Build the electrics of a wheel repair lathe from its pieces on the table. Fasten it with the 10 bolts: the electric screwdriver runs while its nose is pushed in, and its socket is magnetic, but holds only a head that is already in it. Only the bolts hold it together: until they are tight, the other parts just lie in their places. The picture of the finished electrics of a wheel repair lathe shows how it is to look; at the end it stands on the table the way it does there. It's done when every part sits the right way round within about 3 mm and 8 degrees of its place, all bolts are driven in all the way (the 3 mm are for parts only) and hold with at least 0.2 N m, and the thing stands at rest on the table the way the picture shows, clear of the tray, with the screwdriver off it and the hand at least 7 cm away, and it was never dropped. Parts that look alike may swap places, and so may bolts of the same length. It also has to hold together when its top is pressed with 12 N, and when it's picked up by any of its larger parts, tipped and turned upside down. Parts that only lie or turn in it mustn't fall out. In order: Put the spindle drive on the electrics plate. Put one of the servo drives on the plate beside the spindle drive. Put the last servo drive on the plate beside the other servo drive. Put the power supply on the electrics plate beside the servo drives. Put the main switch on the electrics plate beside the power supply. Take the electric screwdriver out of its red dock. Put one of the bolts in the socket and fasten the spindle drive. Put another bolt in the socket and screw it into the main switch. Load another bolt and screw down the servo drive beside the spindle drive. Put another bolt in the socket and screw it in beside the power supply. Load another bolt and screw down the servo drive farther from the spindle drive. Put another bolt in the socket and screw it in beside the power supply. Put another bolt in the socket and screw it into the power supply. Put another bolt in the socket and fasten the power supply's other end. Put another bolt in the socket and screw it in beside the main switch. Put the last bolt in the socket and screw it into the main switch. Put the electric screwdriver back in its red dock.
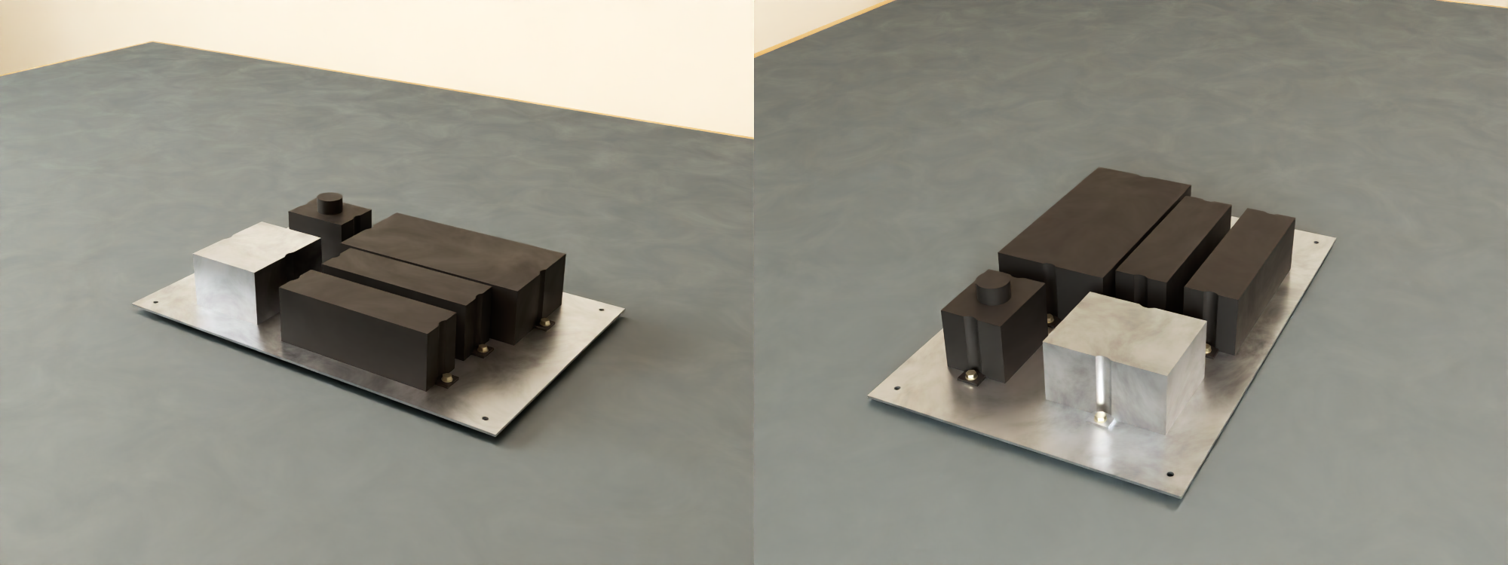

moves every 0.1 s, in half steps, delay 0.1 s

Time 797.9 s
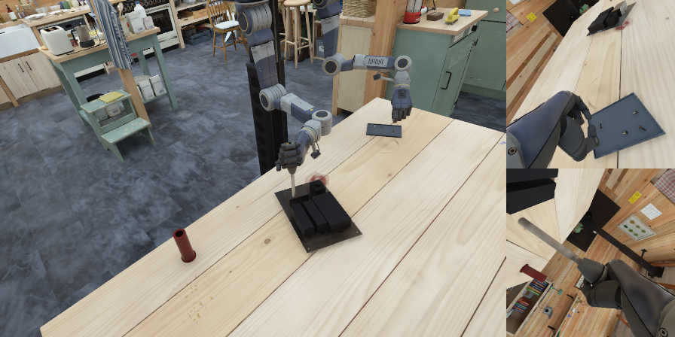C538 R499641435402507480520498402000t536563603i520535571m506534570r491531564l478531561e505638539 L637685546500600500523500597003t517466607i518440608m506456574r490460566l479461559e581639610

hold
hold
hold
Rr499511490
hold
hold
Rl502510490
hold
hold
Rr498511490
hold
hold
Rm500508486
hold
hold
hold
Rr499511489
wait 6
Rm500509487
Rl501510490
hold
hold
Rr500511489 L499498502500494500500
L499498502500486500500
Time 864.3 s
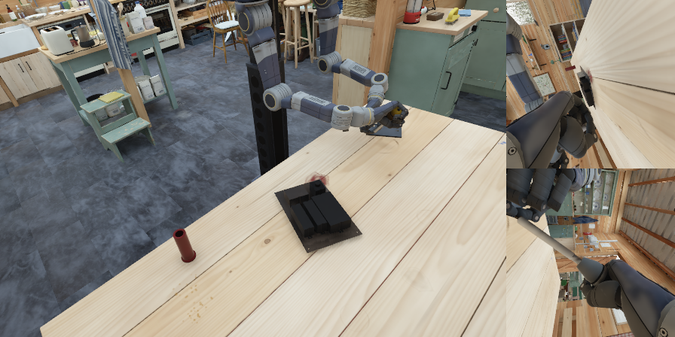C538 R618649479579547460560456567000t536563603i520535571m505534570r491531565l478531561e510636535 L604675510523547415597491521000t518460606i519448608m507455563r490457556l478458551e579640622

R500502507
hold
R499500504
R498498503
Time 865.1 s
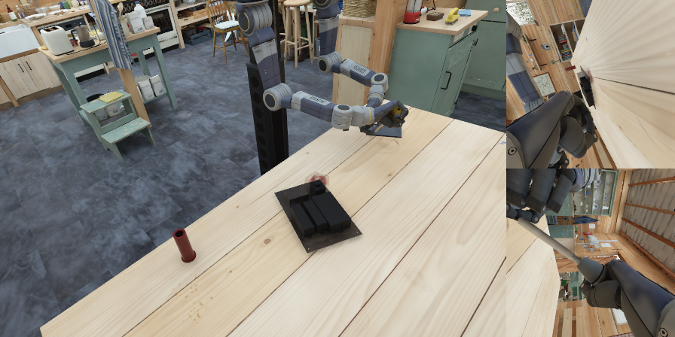C538 R618649480579546459560456567000t536563603i520535571m505534570r491531565l478531561e509636535 L604675510523546414597492521000t518460606i519448608m507455563r490457556l478458551e579640622

hold
R498496506
Rl501509489
Rm500510490
hold
Rr499511489
hold
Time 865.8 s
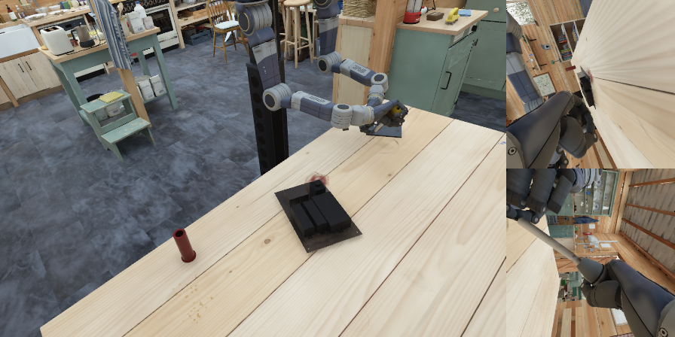C538 R618648480579546459560457567000t536563603i520535571m505534570r491531565l478531561e509636535 L604675510523546414597492521000t518460606i519448608m507455563r490457556l478458551e579640622

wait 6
R498498503 L500496500507500500500
L501496498519502500500
R499498502l502510490 L501496498528502501500i504518483
L501494498529500503500
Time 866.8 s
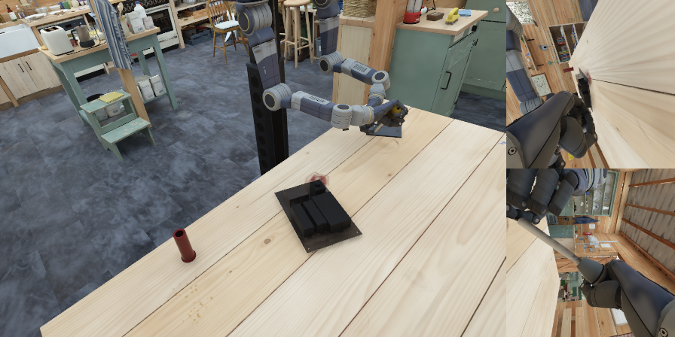C538 R618648480579546459560457567000t536563603i520535571m505534570r491531565l478531561e509636535 L604675511522557421598490519000t518460606i519448608m507455563r490457556l478458551e582640620

R499498502 L501494498529498503500
L500494500529498503500
R496500502501504506500r500510489 L500496500523494498500
R493502500501512510500 L500498500511488490500
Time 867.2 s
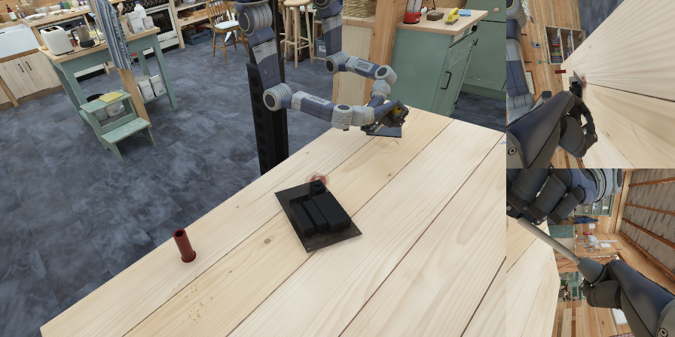C538 R618649480578547458561457566000t536563603i520535571m506534570r491531565l478531561e509636535 L604675511523572434597487519000t518460606i519448608m507455563r490457556l478458551e587639615

R491502499500518514500 L497498501504482486500
R490502501499520516500 L497498501501480484500
R490502501499520516500 L499498502501480484500
R491502499499520516500 L500498500501480484500
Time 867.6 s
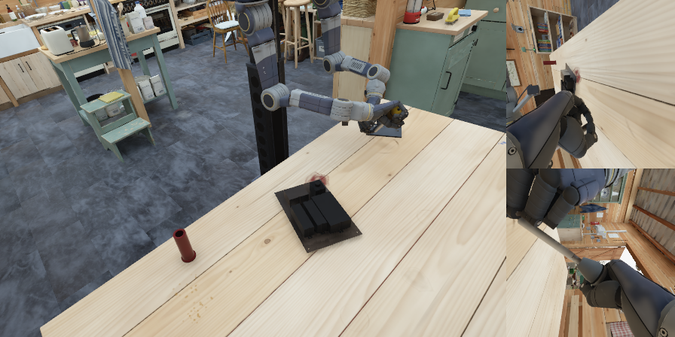C538 R616650479566554448574465557000t536563603i520535571m506534570r491531565l478531561e507638539 L604675511539570440592475532000t518460607i519448607m507455563r490457556l478458551e583640618

R491502499498520518500 L498498499501480484500i504518484
R489498498499520516500r499510488l501509489 L496500499503480485500t503483488i503514490
R489498498499520516500 L496500499503480485500i503514491
R491498499499520516500 L497500501501480484500t502487492i502512493
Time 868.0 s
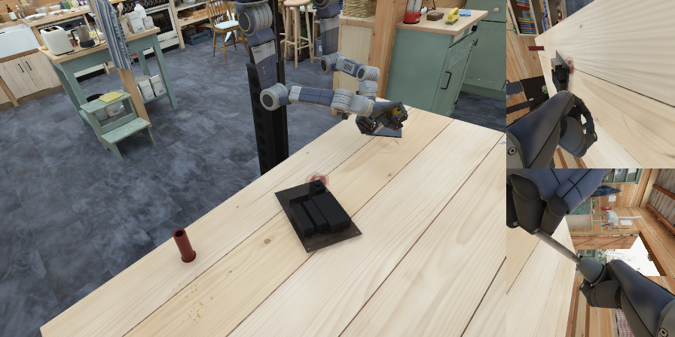C538 R614652477550560438585476546000t536563603i520535571m506534570r491531565l478531561e506638541 L605675511556565448582465544000t518459605i520450606m507455563r490457556l478458551e581640620

R488498500502520516500 L497500501501480484500t502490494i502509495m500500501r499500501
R488496500500520514500 L497500501503482485500t501492496i501507497m500500502r500500502l501501501
R492496502500516512500 L497498501502488489500t501494497i501505498m500500503r500501503l501501502
L499498502499494494500t501493496i501506497m500501503l501501503
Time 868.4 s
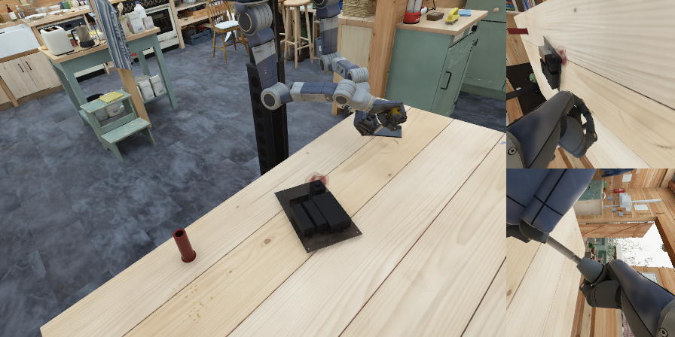C538 R612652476535564431593486534000t536563603i520535571m506534570r491531565l478531561e508638542 L605675511568559457572456554000t518459606i521450607m507455565r490458558l479459552e580640620

R496494502 L499498502498498499500t501492496m500501503
Lt501491495i500507496r500500501l500500501
hold
Lt502490494i500508495
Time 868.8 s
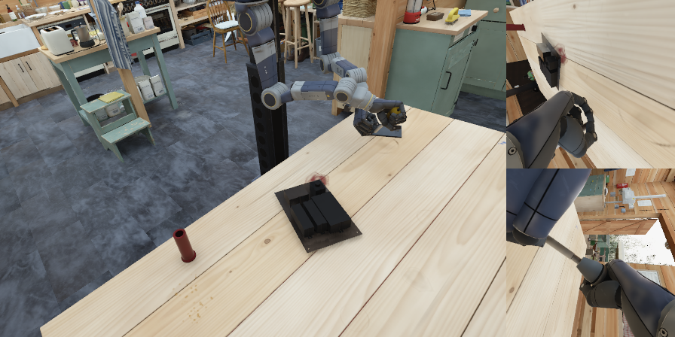C538 R611652476534564431593486533000t536563603i520535571m506534570r491531565l478531561e508638542 L605675511569559457571456555000t517459606i520450607m507456568r490458560l479460554e580640620

Li501509494m500500499
Rr499510487 Lt502489494r500500499
Lt502488493i502510493
Ll500500499
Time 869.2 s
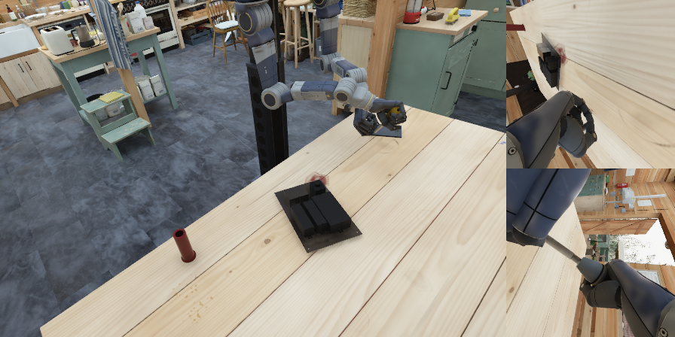C538 R611652476534564431593486533000t536563603i520535571m506534570r491531565l478531561e508638542 L605675511569559457571456555000t517459606i520450607m507456567r490458559l479460554e580640620

hold
Lt502494496i501504496m500500502r500500502l500500501
Lt501503499i499495499m499500506l500500503
Lt501508501i499490501m499500506r500503504l500501503
Lm500500505r500502504
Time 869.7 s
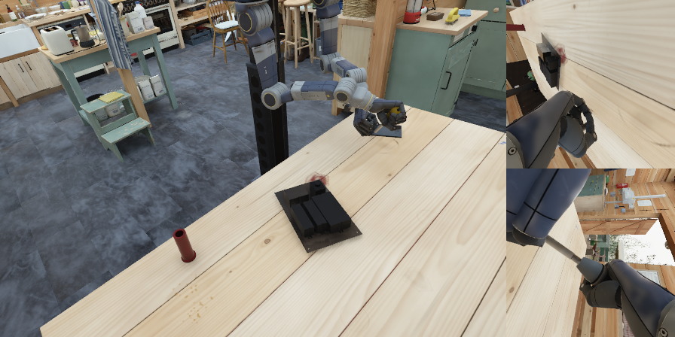C538 R611652476534564431593486533000t536563603i520535571m506534570r491531565l478531561e508638542 L605675511569559457571456555000t518460605i520447606m506457571r490459561l478460555e580640620

R499496502 Lt500505501i499494502l500500502
Rr498510487 Li499498500r500500502l500500502
R499498502503500499500
R499496502 Lr500499502l501501502
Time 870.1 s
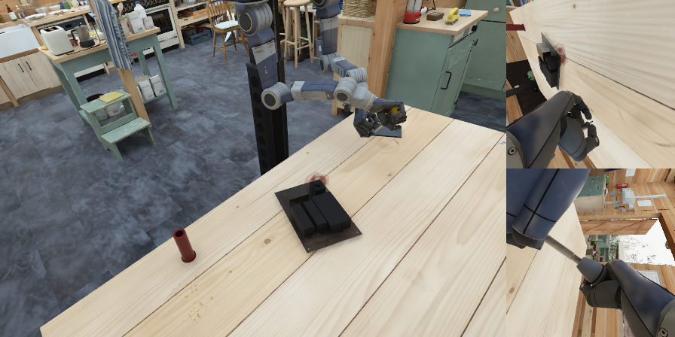C538 R611652476534564431593486533000t536563603i520535571m506534570r491531565l478531561e508638542 L605675511569559457571456555003t518466607i518440608m506457574r490461565l478460558e580640620

R499490497
R500484493i501508485
R499480487r499510487
R499480487
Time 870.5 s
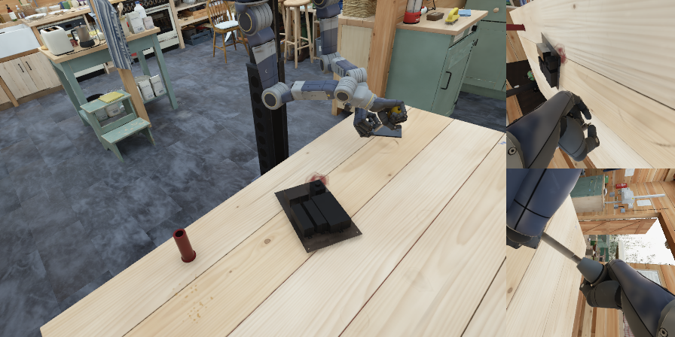C538 R612650475534565432593486533000t536563603i520535571m506534570r490531565l478531561e509638541 L605675511569559457571456555003t518466607i518440608m507457574r490460566l479461560e580640620

hold
hold
hold
hold
Rr500510487
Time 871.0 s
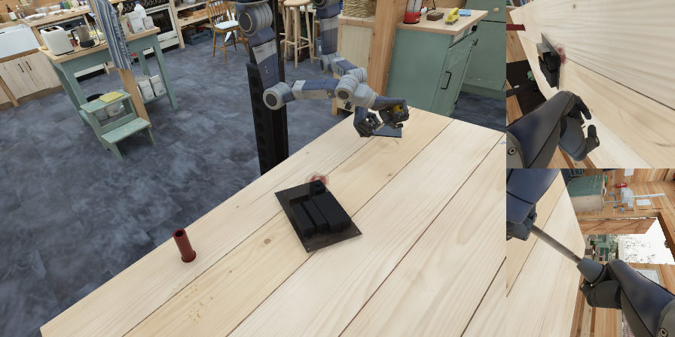C538 R612648474534565432593486533000t536563603i520535571m506534570r491531565l478531561e509637540 L605675511569559457571456555003t518466607i518440608m507457574r490460566l479461560e580640620

hold
hold
Ri502509486l501509489
hold
Rm500510489
Rr499510487
hold
Ri501509486
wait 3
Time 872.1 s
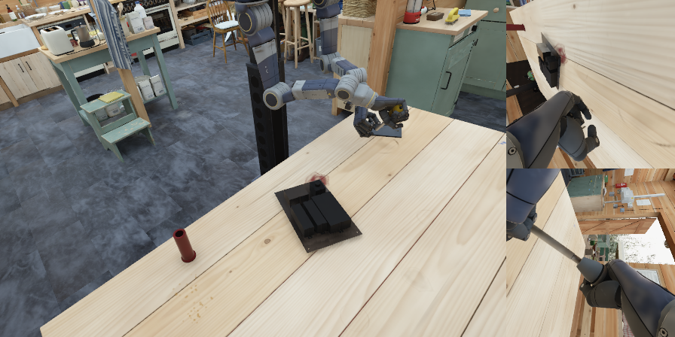C538 R612648474534565432593486533000t536563603i520535571m506534570r491531565l478531561e509637540 L605675511569559457571456555003t518466607i518440608m507457574r490460566l479461560e580640620

hold
hold
Rm500510490
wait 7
Rr498510487
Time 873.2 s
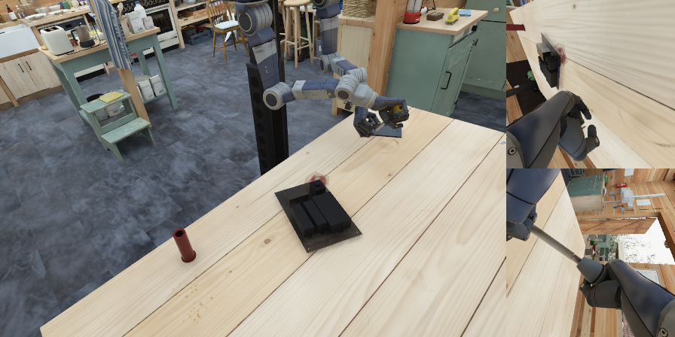C538 R612648474534565432593486533000t536563603i520535571m506534570r491531565l478531561e509637540 L605675511569559457571456555003t518466607i518440608m507457574r490460566l479461560e580640620

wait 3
Rm499510490l501509488
hold
hold
Rr499510488
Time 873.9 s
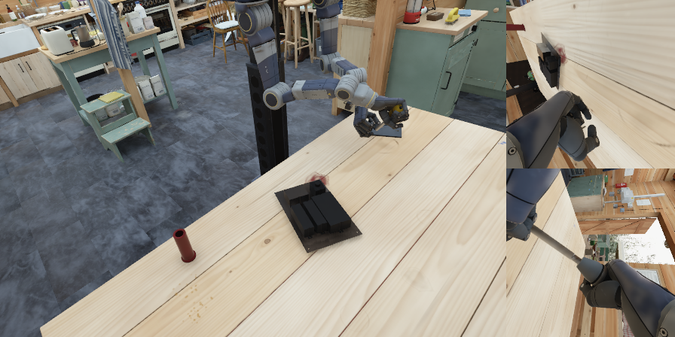C538 R612648474534565432593486533000t536563603i520535571m505534570r491531565l478531561e509637540 L605675511569559457571456555003t518466607i518440608m507457574r490460566l479461560e580640620

Rm500510490
hold
hold
hold
Rr500510488l502509489
Ri501509487
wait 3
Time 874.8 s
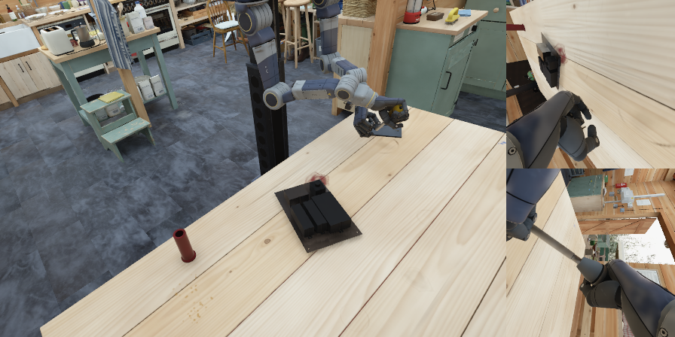C538 R612648474534565432593486533000t536563603i520535571m505534570r491531565l478531561e509637540 L605675511569559457571456555003t518466607i518440608m507457574r490460566l479461560e580640620

hold
hold
Rr499510488
hold
hold
Rm500510490
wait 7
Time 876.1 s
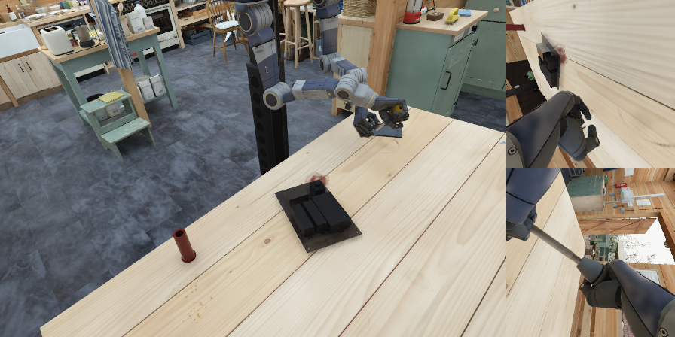C538 R612648474534565432593486533000t536563603i520535571m506534570r491531565l478531561e509637540 L605675511569559457571456555003t518466607i518440608m507457574r490460566l479461560e580640620

Rr498510488l501509490
hold
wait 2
R497494501
R497478486 L496494517499496502500
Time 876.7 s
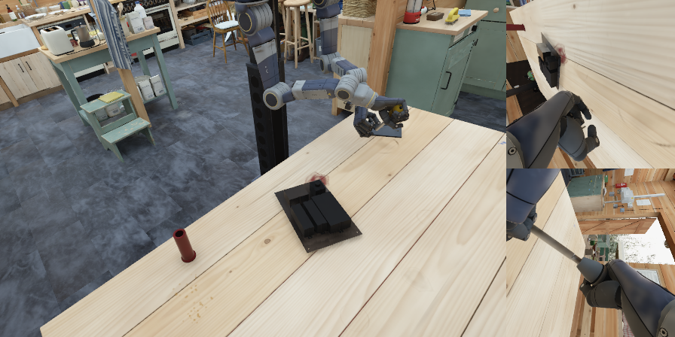C538 R612648474534565432593486533000t536563603i520535571m505534570r491531565l478531561e509637540 L605675511569559457571456555003t518466607i518440608m507457574r490460566l479461560e580640620

R494460470500502500500r499510487 L493490533497490505500
R474462464495508504500 L496494531495480508500
R449478464493518507500 L503500521492470512500
R431490467492524509500 L506502516490466515500
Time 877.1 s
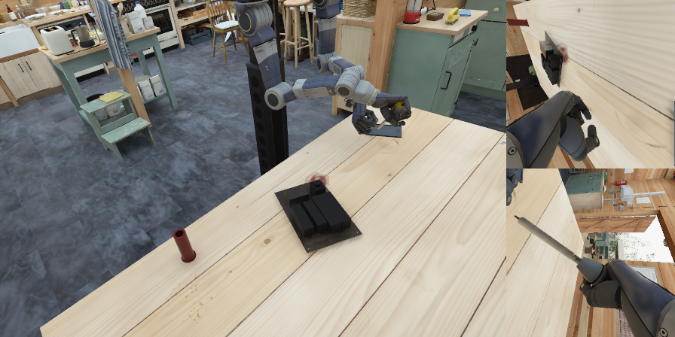C538 R608642467530563429595488530000t536563603i520535571m505534570r491531565l478531561e510637538 L605674517570561463567461563003t518466607i518440608m507457574r490460566l479461560e576640625

R423496469488526511500 L507502514488468514500
R420500469488528511500l501509489 L508502517488468514500
R419502471488528511500r500510487 L510502518490466515500
R419502471488528511500 L511502519490466515500
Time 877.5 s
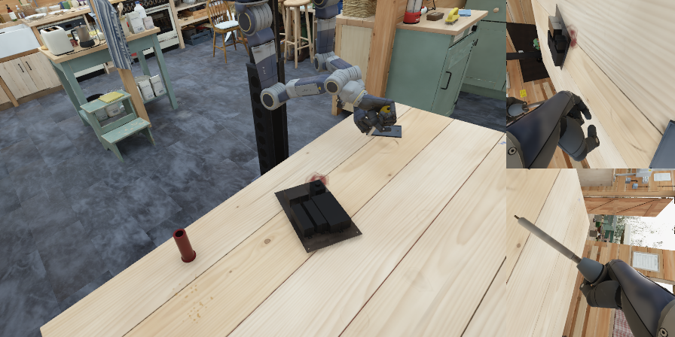C538 R590642459510558419599497511000t536563603i520535571m505534570r491531565l478531561e505639544 L607675521571567476552474581003t518466607i518440608m507457574r490460566l479461560e573640628

R420502469488528511500 L513504520488468514500
R419502466488528511500 L512504522488468514500
R418502465488528511500i502509486 L512506522490466515500
R419502466488526511500 L512504522490466515500
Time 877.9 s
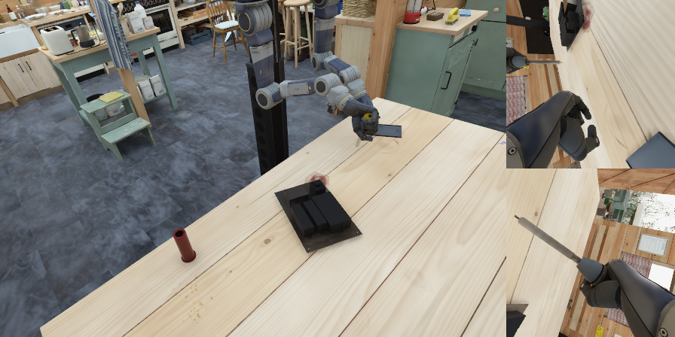C538 R571643451488550414599506490000t536563603i520535571m505534570r491531565l478531561e501640548 L609676525567573488532486594003t518466607i518440608m507457574r490460566l479461560e571640630

R421500467486526510500r499510487 L512504522490466515500
R421500467486528510500 L512506522490468515500
R421500467488528511500 L514506523490468515500
R421500467489528510500i501509486 L514506523490466515500
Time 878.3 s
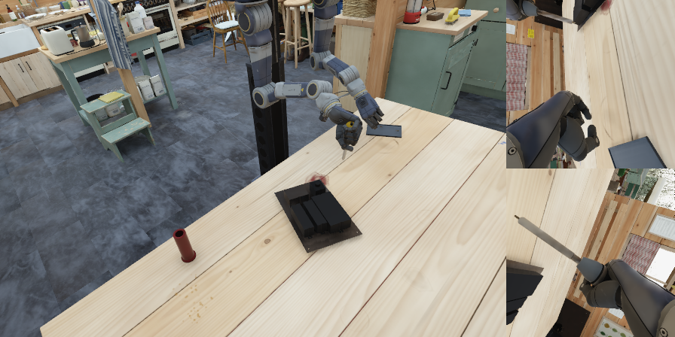C538 R553643443467539414594511469000t536563603i520535571m506534570r491531565l478531561e498640551 L612678530559580498509496600003t518466607i518440608m507457574r490460566l479461560e569640632

R419502466489528510500 L514506523490466515500
R419502466488526511500 L514506523490466515500
R421500467488526511500 L515504524488468514500
R419502466486528510500 L515504524488468514500
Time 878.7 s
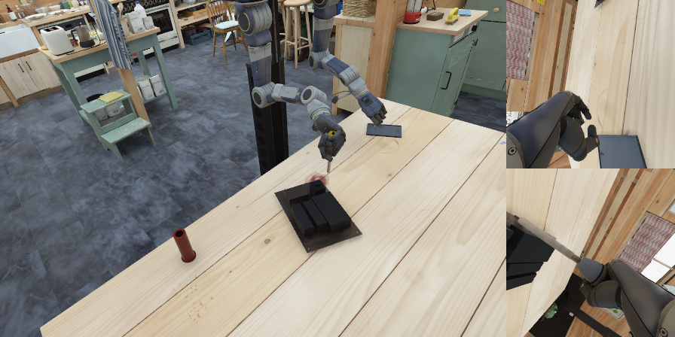C538 R535643436447527420585515449000t536563603i520535571m506534570r491531565l478531561e498640551 L615680535549587506483503598003t518466607i518440608m507457574r490460566l479461560e568640634

R422502466487528508500 L515506524490466515500
R431502470490524508500l502509489 L515506524490466515500
R443502474491518506500 L515506524490468515500
R456502483494514506500 L514506526490468515500
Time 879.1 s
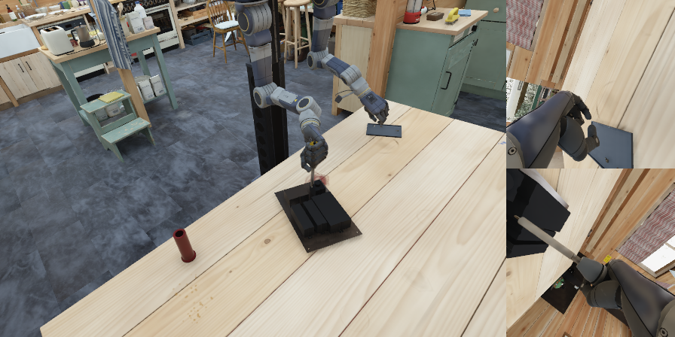C538 R518644428431516429572515433000t536563603i520535571m506534570r491531565l478531561e499640549 L618682540537592509458508591003t518466607i518440608m507457574r490460566l479461560e566639634

R467498488495510504500 L511504527490466515500
R479496491496506502500 L512504525490466515500
R484498495497504501500 L515504524490468515500
R489500498500504500500 L516504527490468515500
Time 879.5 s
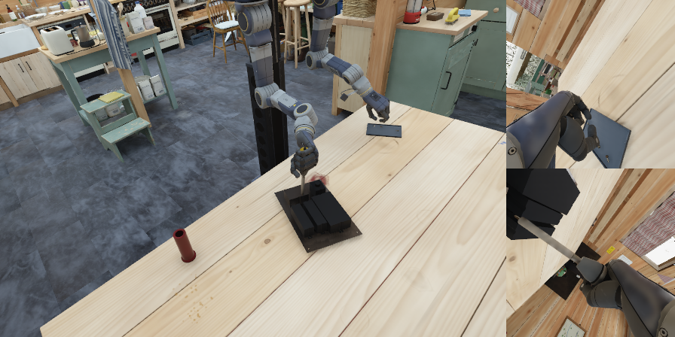C538 R512644426426511434567514428000t536563603i520535571m506534570r491531565l478531561e500640548 L620683545525596510439508579003t518466607i518440608m507457574r490460566l479461560e566639635

Rm500510489 L516504527490466515500
R498498503l501509489 L515506529490466515500
R498498503 L513506528491468513500
L512506525492472512500
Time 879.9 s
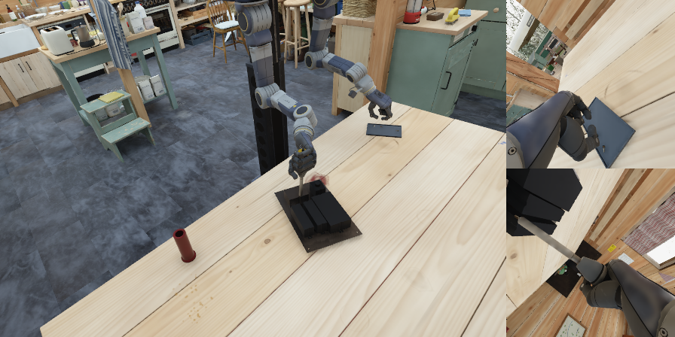C538 R510644425425511435566514426000t536563603i520535571m506534570r491531565l478531561e500640548 L623684551510599506418504557003t518466607i518440608m507457574r490460566l479461560e564639635

L511504519492476512500
L507504514495482508500
Rr498510487 L507502512497488505500
L503502509498492503500
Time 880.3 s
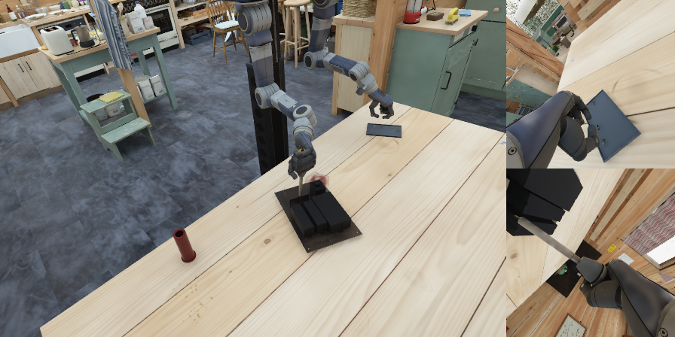C538 R510644425425511435566515426000t536563603i520535571m506534570r491531565l478531561e500640548 L625686554502600502410501543003t518466607i518440608m507457574r490460566l479461560e564639635

L503500507498494503500
Rr499510487
L502498504
hold
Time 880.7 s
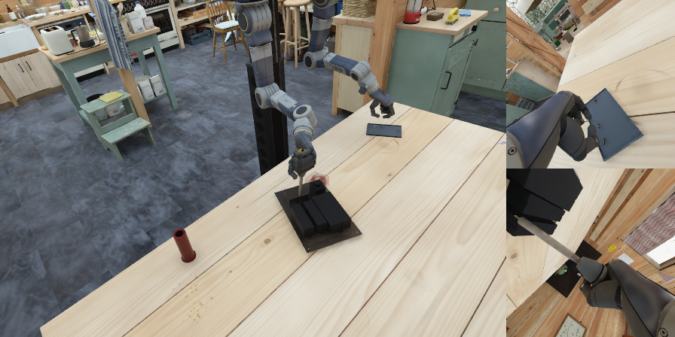C538 R510644425425511435566515426000t536563603i520535571m506534570r491531565l478531561e500640548 L625686555500600501408499540003t518466607i518440608m507457574r490460566l479461560e563639634

hold
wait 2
Rm499510490
hold
hold
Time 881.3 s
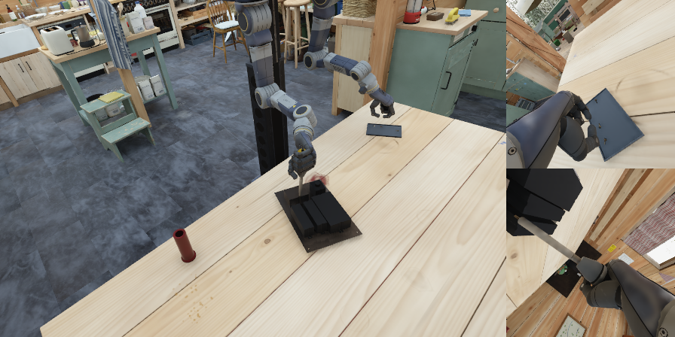C538 R510644425425511435566515426000t536563603i520535571m505534570r491531565l478531561e500640548 L626686555500600501408499540003t518466607i518440608m507457574r490460566l479461560e563639634

Rm500510490
hold
Rr500510487
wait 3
Rr499510487
hold
hold
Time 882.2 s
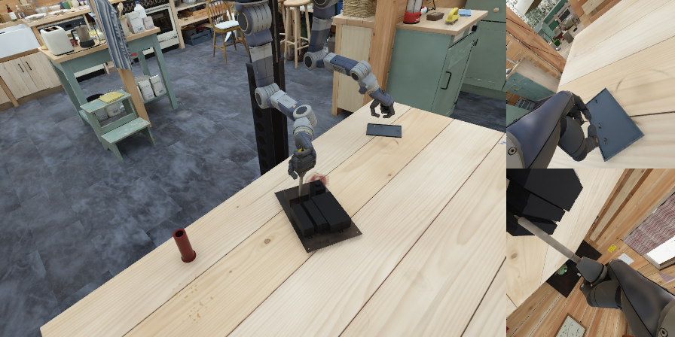C538 R510644425425511435566515426000t536563603i520535571m505534570r491531565l478531561e500640548 L626686555500600501408499540003t518466607i518440608m507457574r490460566l479461560e563639634

hold
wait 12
Rm500510490
hold
R501506503
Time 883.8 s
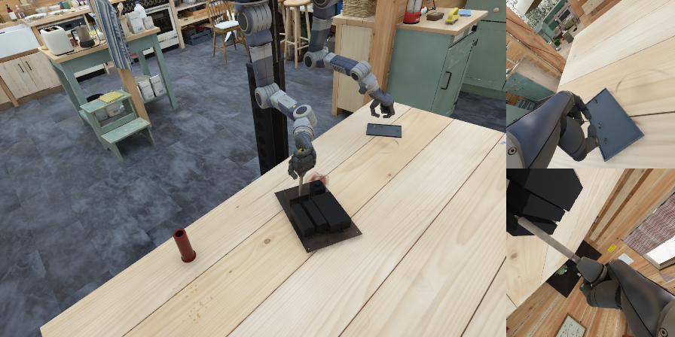C538 R510644425425511435566515426000t536563603i520535571m505534570r491531565l478531561e500640548 L626686555500600501408499540003t518466607i518440608m507457574r490460566l479461560e563639634

R501520503501500498500
R501528506
R500526507
R500526507501500498500r498510487
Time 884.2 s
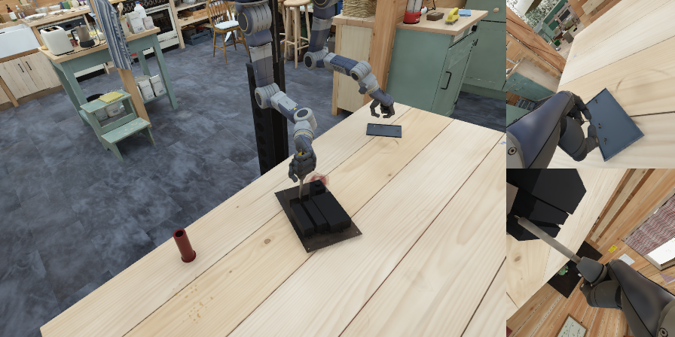C538 R510649425425511435566515426000t536563603i520535571m506534570r491531565l478531561e500640549 L626686555500600501408499540003t518466607i518440608m507457574r490460566l479461560e563639634

R498524506
R497522508
R496514509r499510487
R496510509
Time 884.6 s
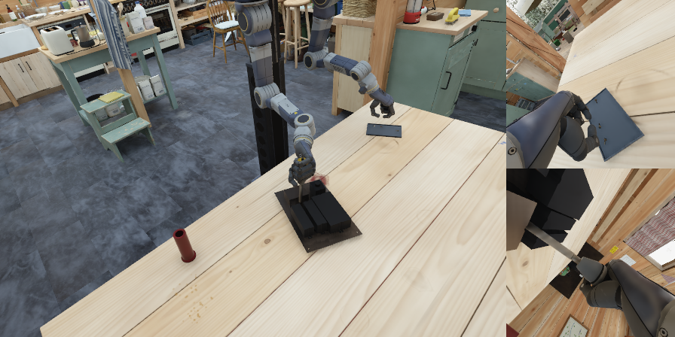C538 R510655427425512435566514426000t536563603i520535571m506534570r490531565l478531561e499640550 L626686555500600501408499540003t518466607i518440608m507457574r490460566l479461560e563639634

R498510506
R499510504
R501506503
R500506500
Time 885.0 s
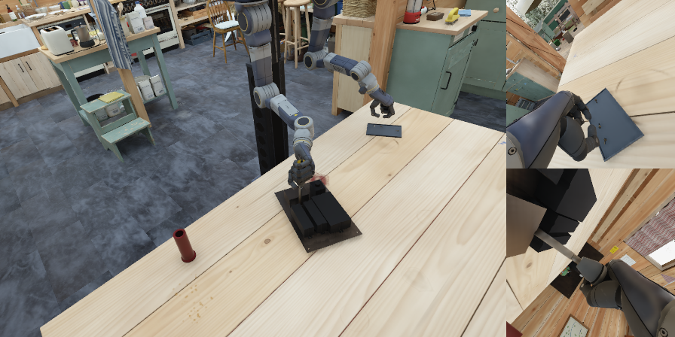C538 R510656427425511435566514426000t536563603i520535571m506534570r491531565l478531561e499640550 L625686555500600501408499540003t518466607i518440608m507457574r490460566l479461560e563639634

R501506496
R502504494 L500500500500498500500
R503504495
R502502497
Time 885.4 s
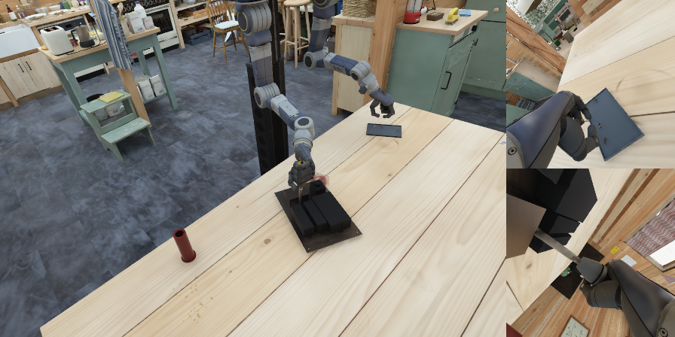C538 R510657426425512435566515426000t536563603i520535571m505534570r491531565l478531561e500640549 L626686555500600501408499539003t518466607i518440608m507457574r490460566l479461560e564639634

R502498497r500510487l502509490
R502494497 L498498503
R502494497
R500494500
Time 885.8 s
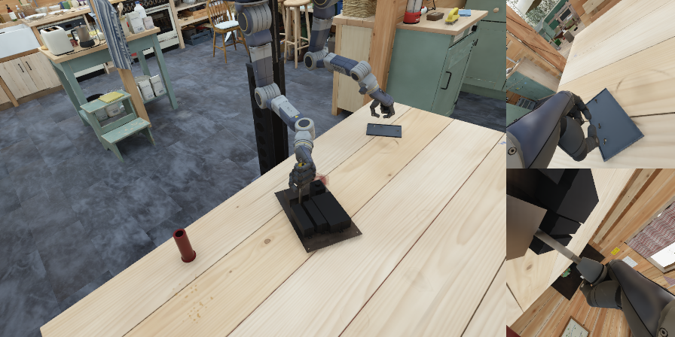C538 R510658425425512435566516427000t536563603i520535571m505534570r491531565l478531561e500640548 L625686555500600501408499539003t518466607i518440608m507457574r490460566l479461560e564639634

R499496504
R498496506
R498498506
R498496506r499510487
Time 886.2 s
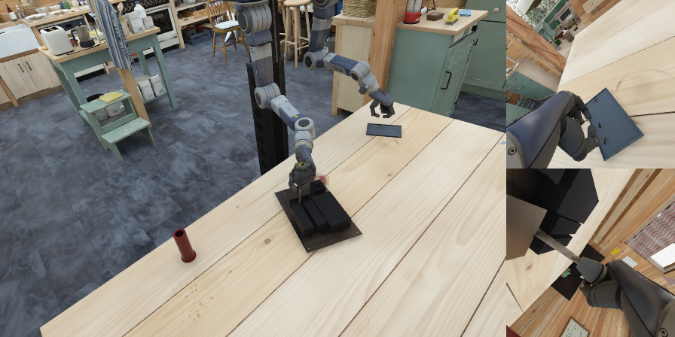C538 R510658426425512435566515427000t536563603i520535571m506534570r491531565l478531561e500640549 L625686555500600501408499539003t518466607i518440608m507457574r490460566l479461560e564639634

hold
hold
Rl501509489
hold
